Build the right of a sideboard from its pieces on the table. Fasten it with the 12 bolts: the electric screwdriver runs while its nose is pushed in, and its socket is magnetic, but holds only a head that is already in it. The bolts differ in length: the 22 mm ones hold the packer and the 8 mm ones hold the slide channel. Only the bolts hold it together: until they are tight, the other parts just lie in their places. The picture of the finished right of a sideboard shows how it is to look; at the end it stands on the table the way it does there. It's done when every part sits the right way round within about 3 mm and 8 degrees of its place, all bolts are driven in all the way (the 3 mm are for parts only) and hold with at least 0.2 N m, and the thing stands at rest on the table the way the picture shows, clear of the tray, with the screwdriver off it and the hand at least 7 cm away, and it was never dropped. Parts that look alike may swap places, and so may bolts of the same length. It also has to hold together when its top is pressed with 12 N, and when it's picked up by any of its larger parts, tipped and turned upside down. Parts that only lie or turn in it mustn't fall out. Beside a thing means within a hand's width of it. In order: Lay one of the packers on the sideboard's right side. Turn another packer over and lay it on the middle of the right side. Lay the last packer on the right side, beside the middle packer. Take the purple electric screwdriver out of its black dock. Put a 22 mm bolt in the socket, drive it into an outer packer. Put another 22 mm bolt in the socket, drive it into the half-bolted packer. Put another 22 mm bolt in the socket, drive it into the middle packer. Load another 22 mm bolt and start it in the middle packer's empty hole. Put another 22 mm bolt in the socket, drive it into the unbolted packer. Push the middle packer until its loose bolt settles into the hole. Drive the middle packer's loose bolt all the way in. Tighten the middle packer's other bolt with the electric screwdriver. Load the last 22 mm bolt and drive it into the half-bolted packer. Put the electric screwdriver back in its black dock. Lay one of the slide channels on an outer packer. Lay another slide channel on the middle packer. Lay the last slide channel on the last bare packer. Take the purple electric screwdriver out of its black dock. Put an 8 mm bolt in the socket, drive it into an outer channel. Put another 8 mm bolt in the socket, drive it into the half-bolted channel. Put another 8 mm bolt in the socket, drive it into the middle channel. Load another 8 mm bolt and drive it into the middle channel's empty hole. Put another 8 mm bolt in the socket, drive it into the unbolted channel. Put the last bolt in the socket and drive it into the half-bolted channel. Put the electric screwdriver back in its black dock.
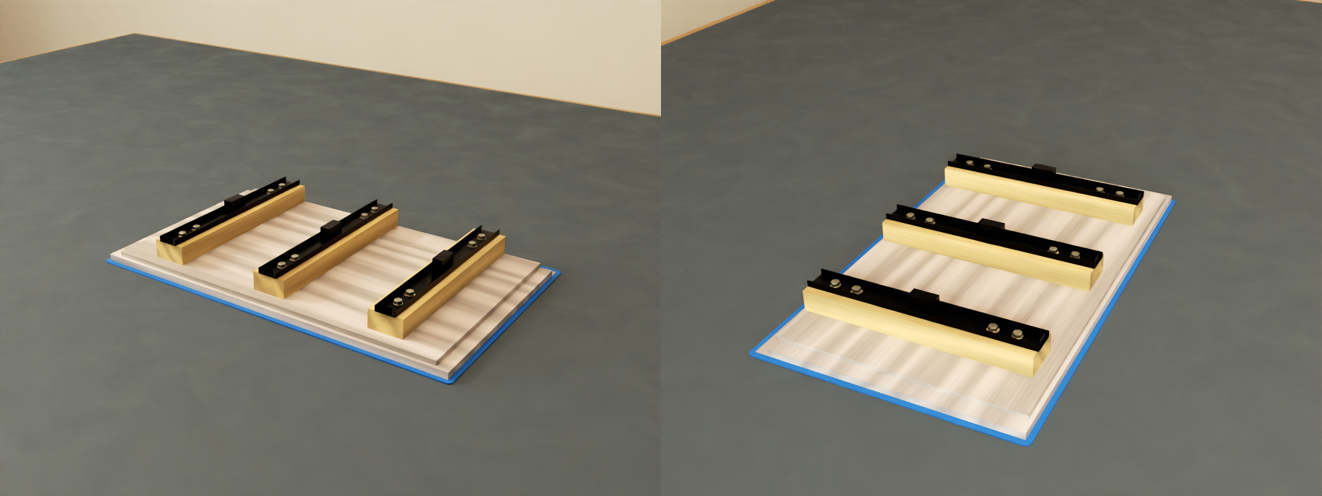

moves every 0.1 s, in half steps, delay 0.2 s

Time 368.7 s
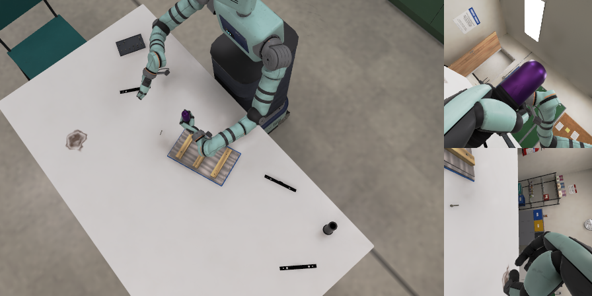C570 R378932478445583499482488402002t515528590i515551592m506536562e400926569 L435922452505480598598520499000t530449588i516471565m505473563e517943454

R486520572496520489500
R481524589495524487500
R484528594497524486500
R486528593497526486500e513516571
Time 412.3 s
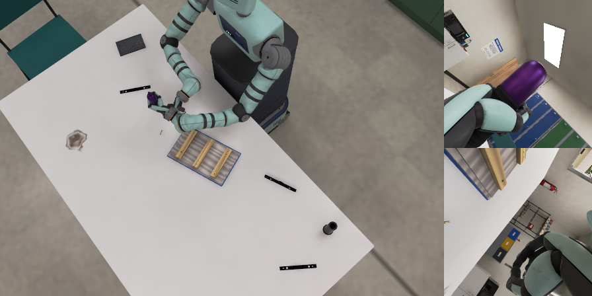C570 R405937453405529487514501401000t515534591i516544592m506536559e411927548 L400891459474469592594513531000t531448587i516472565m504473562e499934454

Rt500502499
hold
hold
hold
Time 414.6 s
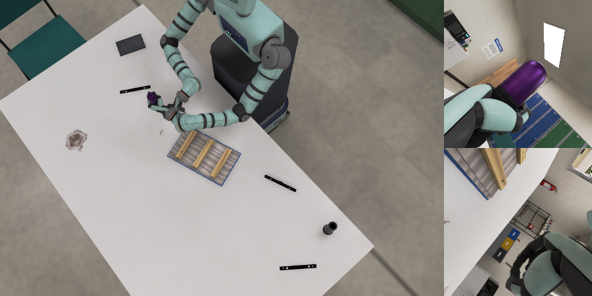C570 R405937453405529487514501401000t515533591i516544592m506536559e411927548 L400891460474469592594513531000t531448587i516472565m505473562e499935454

hold
L502496503
hold
hold
Lm500490482
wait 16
L502498503
Ri500499500 L500502504
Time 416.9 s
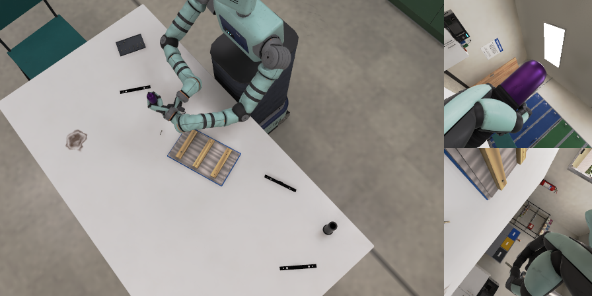C570 R405937453405529487514501401000t515533591i516544592m506536559e411927548 L400891460474469592594513531000t531448587i516472565m504473562e499935455

L501502506
L502500503
L502498503
L502498503
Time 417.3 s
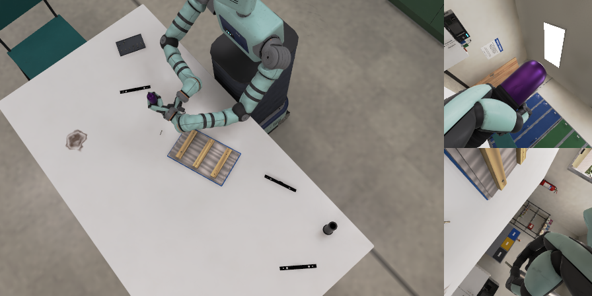C570 R405937453405529487514501401000t515534591i516544592m506536559e411927548 L399893460474469592594513531000t531448587i516472565m504473562e499935455

L502496503
L502492503
L502488503
Ri500498499 L501484502
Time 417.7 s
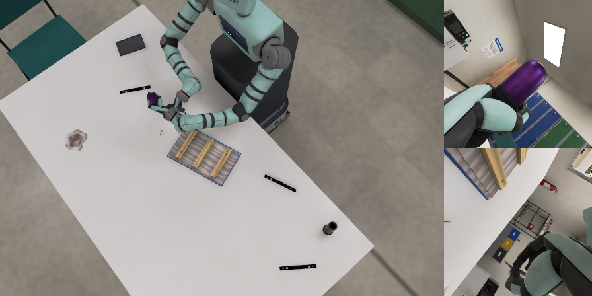C570 R405937453405529487514501401000t515534591i516544592m506536559e411927548 L399893460474469592594513531000t531448587i516472565m504473562e499935455

L501480502
L503476501
L502474499m501490482
L500474500
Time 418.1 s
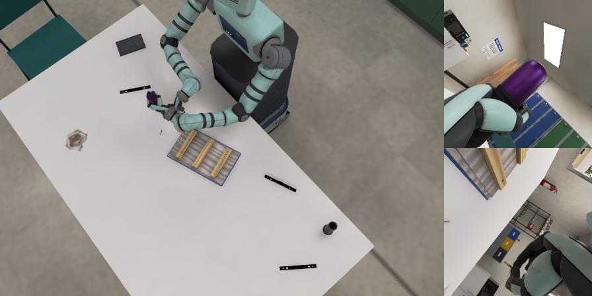C570 R405937453405529487514501401000t515534591i516544592m506536559e411927548 L399890460474469592594513531000t531448587i516472565m504473562e499934454

L501476502
L502482503
L502488503
Li501490476
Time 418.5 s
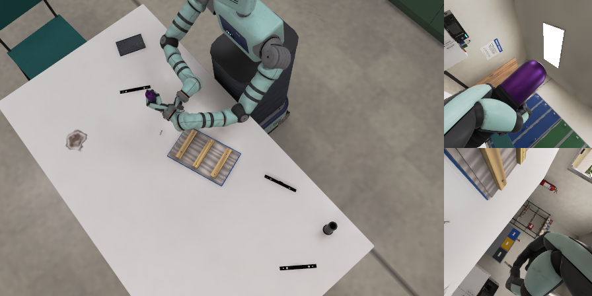C570 R405937453405529487514501401000t515534591i516544592m506536559e411927548 L399885459474469592594513531000t531448587i516472565m505473562e498932452

hold
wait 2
Rt499502499
hold
hold
